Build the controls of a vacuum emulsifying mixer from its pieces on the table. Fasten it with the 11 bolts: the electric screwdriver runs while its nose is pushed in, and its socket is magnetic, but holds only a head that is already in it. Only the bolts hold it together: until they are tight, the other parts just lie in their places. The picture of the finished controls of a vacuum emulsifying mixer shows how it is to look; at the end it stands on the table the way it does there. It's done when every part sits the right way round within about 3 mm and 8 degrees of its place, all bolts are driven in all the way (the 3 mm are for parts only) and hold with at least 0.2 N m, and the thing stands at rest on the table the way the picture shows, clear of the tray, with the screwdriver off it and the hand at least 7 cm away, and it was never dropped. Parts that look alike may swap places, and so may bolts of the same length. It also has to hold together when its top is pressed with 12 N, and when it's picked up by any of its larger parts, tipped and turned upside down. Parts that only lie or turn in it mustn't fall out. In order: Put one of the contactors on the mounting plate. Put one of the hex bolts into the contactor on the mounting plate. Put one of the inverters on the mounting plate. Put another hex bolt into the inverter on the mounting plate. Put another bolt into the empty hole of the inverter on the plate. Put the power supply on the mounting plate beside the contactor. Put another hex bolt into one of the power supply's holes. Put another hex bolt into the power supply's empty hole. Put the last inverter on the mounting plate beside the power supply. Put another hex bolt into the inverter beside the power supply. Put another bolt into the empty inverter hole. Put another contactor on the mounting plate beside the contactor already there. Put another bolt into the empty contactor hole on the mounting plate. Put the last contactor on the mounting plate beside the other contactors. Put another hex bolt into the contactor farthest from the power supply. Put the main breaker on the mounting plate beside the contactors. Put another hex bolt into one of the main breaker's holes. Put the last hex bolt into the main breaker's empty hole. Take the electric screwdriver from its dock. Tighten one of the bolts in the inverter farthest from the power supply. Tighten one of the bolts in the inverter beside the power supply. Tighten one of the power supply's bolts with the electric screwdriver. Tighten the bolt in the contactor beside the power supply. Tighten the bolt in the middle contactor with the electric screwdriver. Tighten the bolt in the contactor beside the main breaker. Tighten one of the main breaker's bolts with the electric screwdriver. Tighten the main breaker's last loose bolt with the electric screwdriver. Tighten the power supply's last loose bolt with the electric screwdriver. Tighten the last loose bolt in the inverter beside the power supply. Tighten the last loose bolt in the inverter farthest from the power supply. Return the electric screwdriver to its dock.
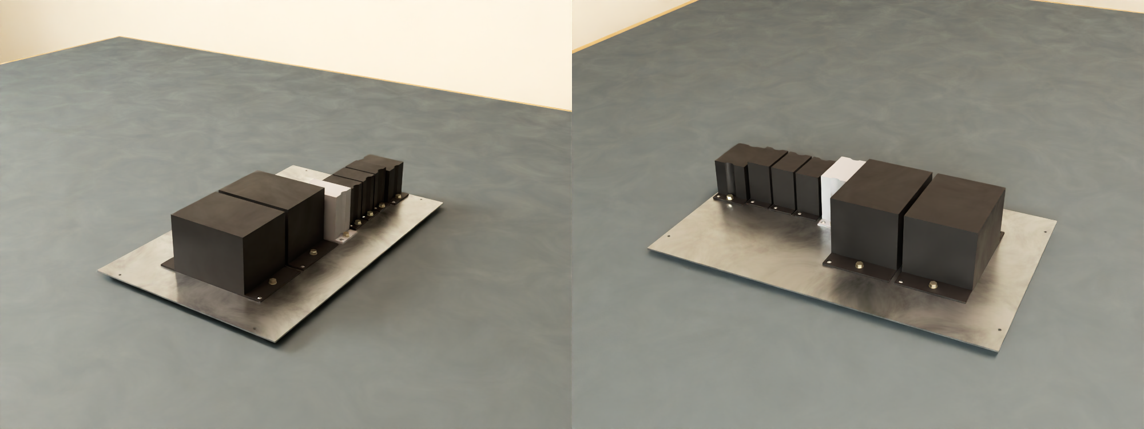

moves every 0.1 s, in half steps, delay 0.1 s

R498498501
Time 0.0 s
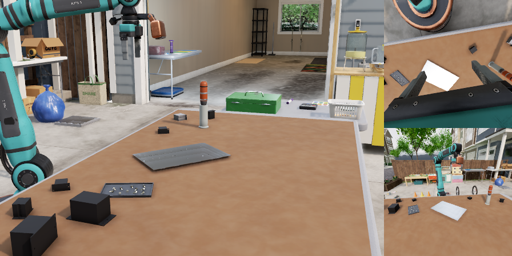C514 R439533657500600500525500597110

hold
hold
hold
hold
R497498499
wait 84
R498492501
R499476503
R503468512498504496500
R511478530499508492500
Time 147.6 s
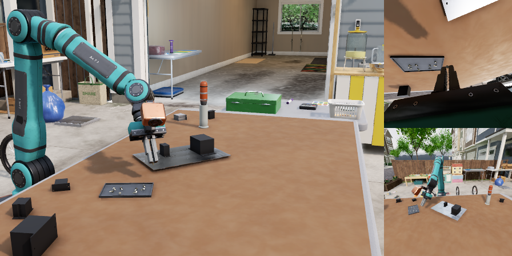C514 R474604554520586453592500539006

R566502580540494517500
R565504579540494517500
R564506577540494517500
R561506576540496517500
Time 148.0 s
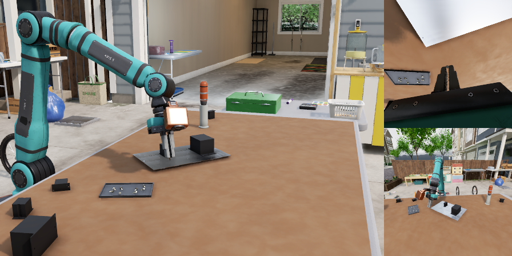C514 R484605566513596473591500542006

R561504576540496517500
R561502576539496520500
R560498578539494520500
R560498577539494520500
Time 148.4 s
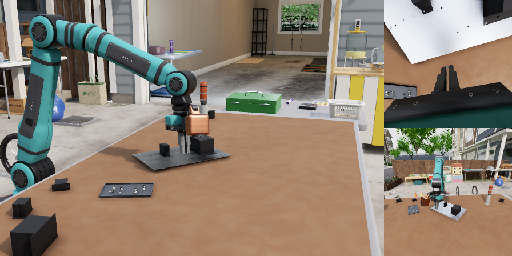C514 R497606582500600501589500546006

R560500578539496520500
R560502578539496520500
R558504577537496519500
R555506572531496517500
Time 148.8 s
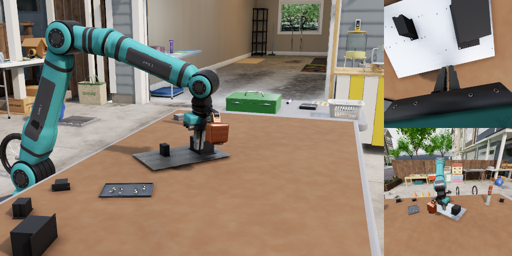C514 R508606596488596523587499549006

R549514562523498514500
R541522548515500509500
R525528533
R513526520
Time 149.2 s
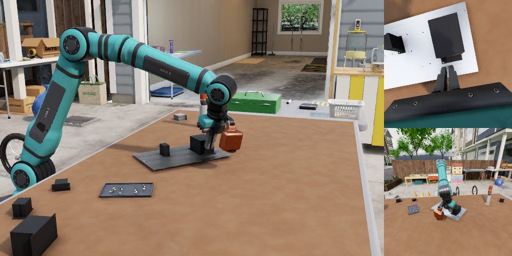C514 R515610604482593531587500550006

hold
hold
hold
hold
R498498501
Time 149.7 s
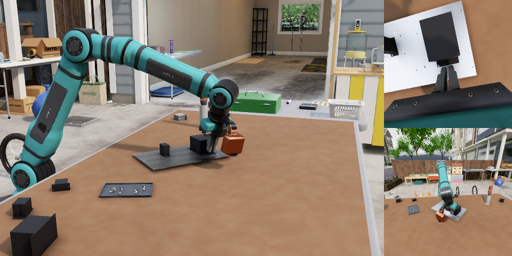C514 R515612605483593531587500549006

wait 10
R498498501
R496504506
R493510514
R492514517
R492516512
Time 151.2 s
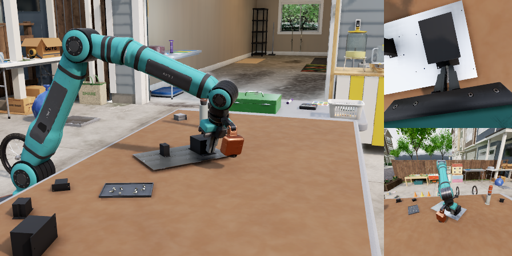C514 R515614607482593531587500549006

R496514506
R497510503
R499504503
hold
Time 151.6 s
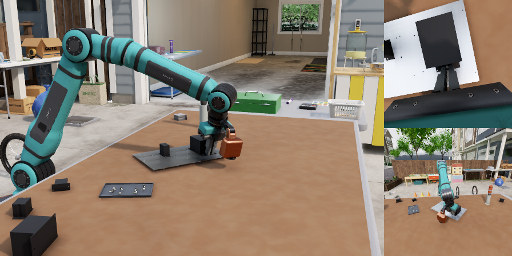C514 R514616608483593532587500549006

hold
hold
hold
hold
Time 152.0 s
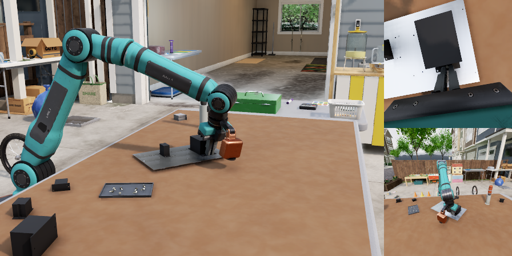C514 R514616608483593531587500549006

hold
hold
hold
hold
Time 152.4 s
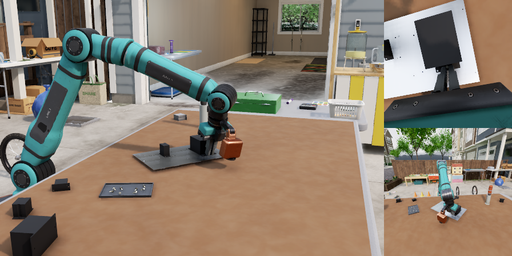C514 R514616608483593531587500549006

hold
hold
hold
hold
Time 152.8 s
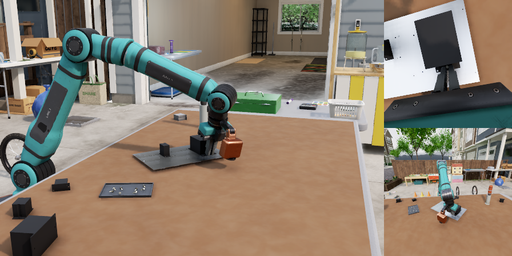C514 R514616608483593531587500549006

hold
R498498501500500500514
R498498501500500500504
hold
hold
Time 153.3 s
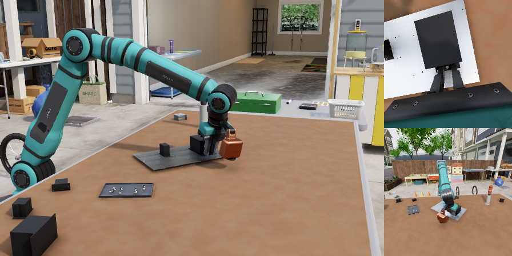C514 R514616608482593531587500549010

hold
hold
hold
hold
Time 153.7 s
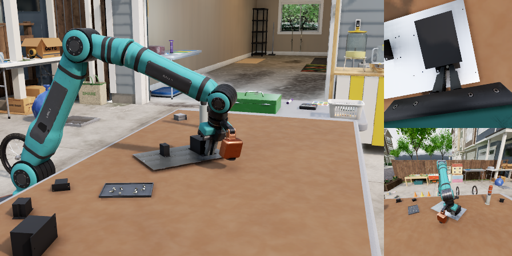C514 R514616608482593531587500549010

hold
hold
hold
hold
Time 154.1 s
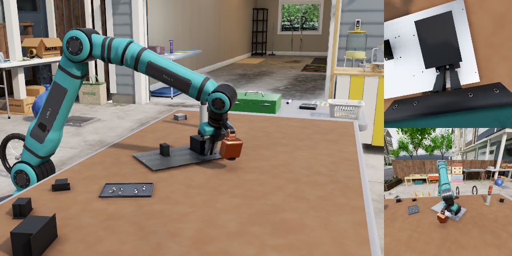C514 R514616608482593531587500549010

hold
hold
hold
hold
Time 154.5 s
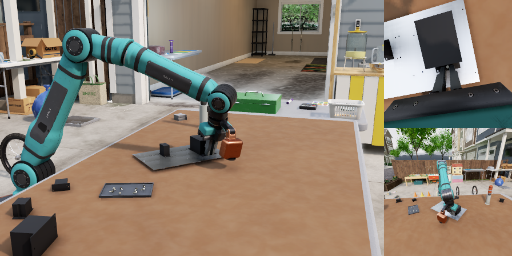C514 R514616608482593531587500549010

hold
hold
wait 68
R500496500
R502482495
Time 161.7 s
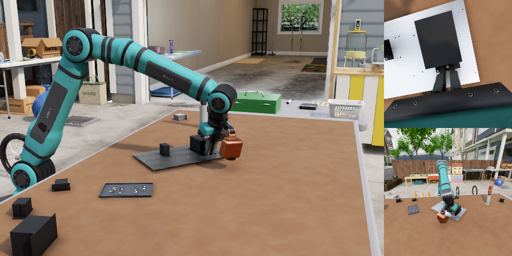C514 R514616608482593531587500549010

R504466489
R505446487
R506432489500498500500
R505414498497494499500
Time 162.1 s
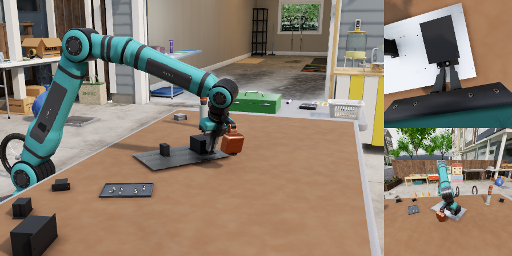C514 R516608606482593531587500550010

R500400511494488496540
R493394534490480493540
R485400555487472490540
R476422576484468489527
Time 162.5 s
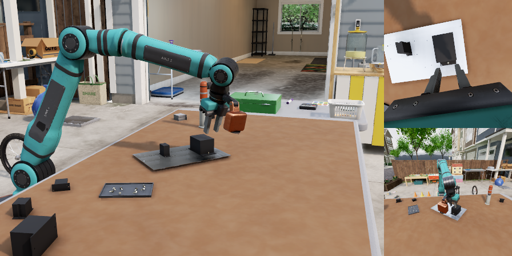C514 R515591610483595525581500559051

R471444589483464486500
R465462600485462485500
R461472605485462485500
R461478606486464482500
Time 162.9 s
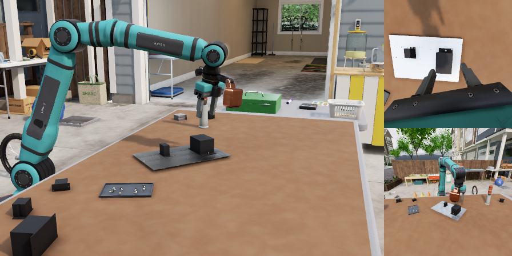C514 R509583627487599511565500576060

R465482609488464481500
R467488610489462481500
R467492610489462481500
R467492610491464480500
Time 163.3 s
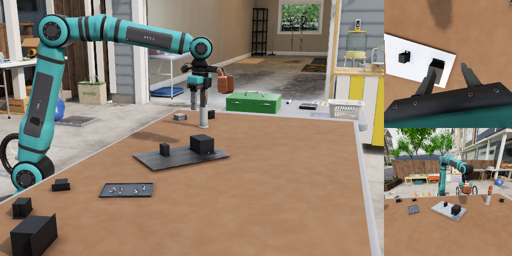C514 R502581650499600500543500590060

R467490610493464479500
R466490611495462478500
R466490613495462478500
R465492616497464477500
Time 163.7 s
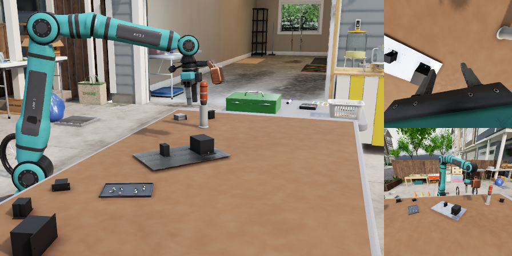C514 R496579670513599497520501598060

R468496617499464477500
R469498618500464476500
R469500618501462478500
R468500617501462478500
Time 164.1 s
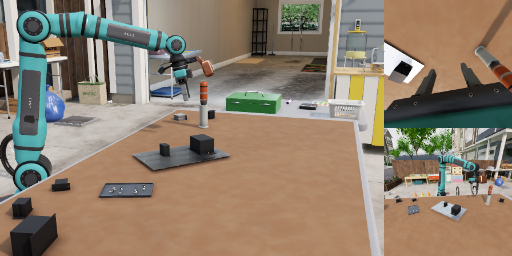C514 R492579689526597500500500600060

R466502617504462479500
R464504616506462478500
R464506616507462477500
R464508616507464477500
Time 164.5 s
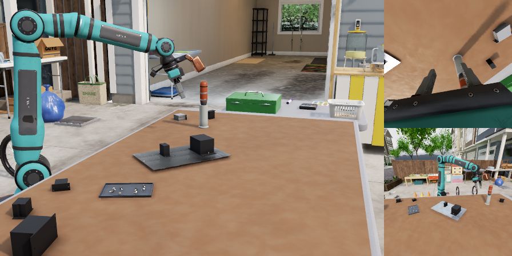C514 R485580710538592509476501597060

R464510616510464478500
R464514616511462480500
R466520617511462480500
R467534615512464482500
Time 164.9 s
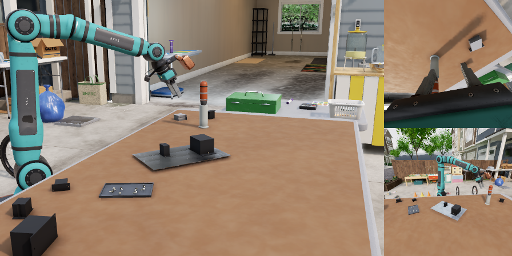C514 R479583732546586523454501589060

R469550609512466484500
R475566594512472488500
R482576578509480492500
R491576559507488495500
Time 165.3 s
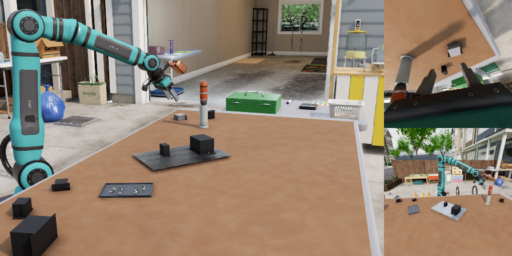C514 R474594750548580536439501579060

R500568546
R507554532
R509540520
R507522510
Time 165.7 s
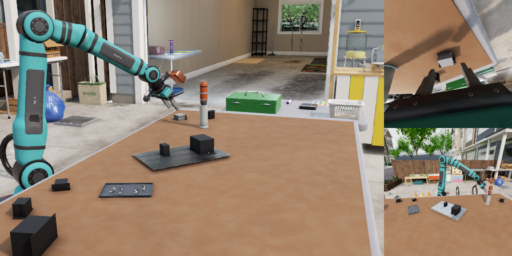C514 R476606757548579539437500578060

hold
hold
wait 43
R499498498
R505504498
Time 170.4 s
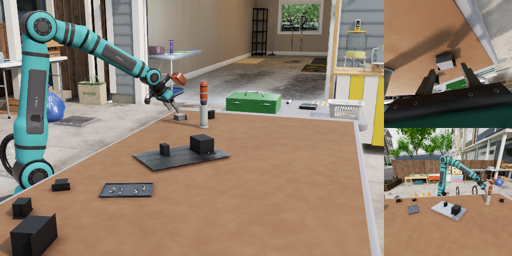C514 R476607757548579539437500578060

R512514497
R516522502500498500500
R518526507
R516524511
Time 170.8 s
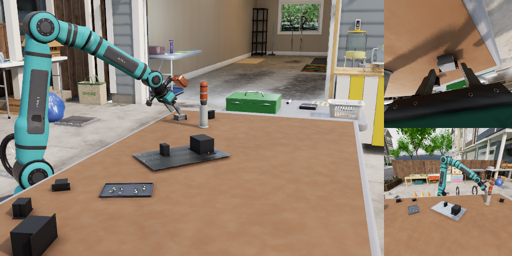C514 R479611758547579539436500577060

R514522511
R510514509
R507510506
R505506502
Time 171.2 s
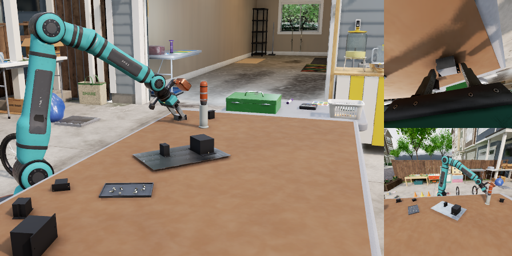C514 R481614760547579539436500577060

R503504501
R503502501
hold
hold
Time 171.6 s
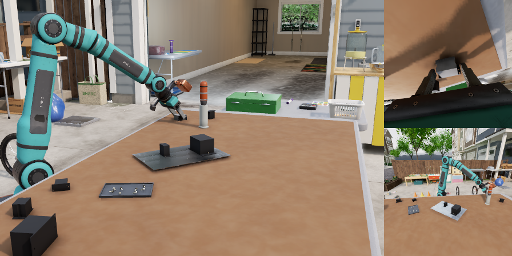C514 R482615760547579539436500577060

R497496499500500500460
R497496499500500500460
R497496499499500498460
R497496499499500498490
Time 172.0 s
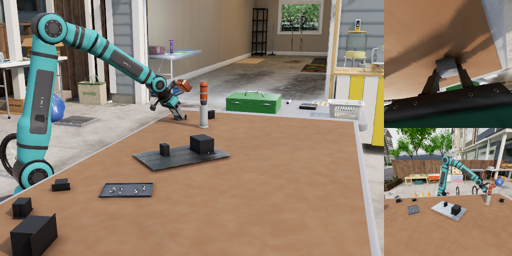C514 R482615760547579539436500577041

R497496499500500500490
R497496499502500499490
hold
hold
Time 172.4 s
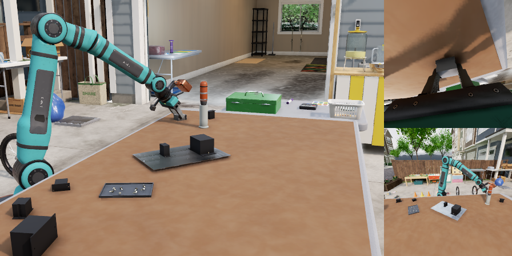C514 R482615760548578539436500577041

R499496498500500500500
hold
hold
hold
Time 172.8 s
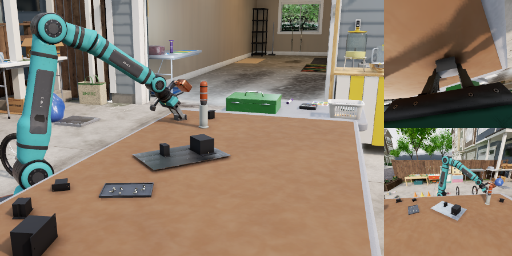C514 R482615760548579539436500577041

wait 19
R497484497
R498466495
R488446483499500503500
R476438469496502506500
R454442444489502514500
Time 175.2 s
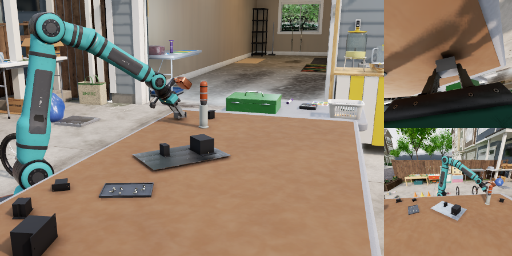C514 R481609758547579539436500577041

R434454420483504521500
R424472400477504527500
R417488390476506530500
R416498384475506533500
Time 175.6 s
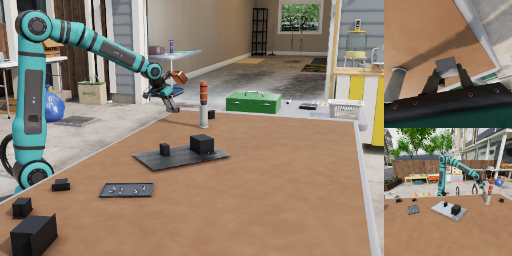C514 R470602744537588529438500578041

R417502381474506535500
R426502380474506535500
R432504379474506535500
R443502374474506535500
